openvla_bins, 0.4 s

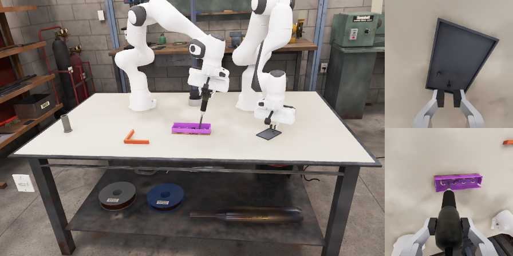R 69 -169 1394, -16 87 46, -97 -23 10, 35. L 419 -9 1449, 6 90 43, -83 -20 52, 14. Camera 674, -5 -90 -43

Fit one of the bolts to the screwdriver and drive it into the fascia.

129 127 130 128 128 128 1 128 128 128 128 128 128 44
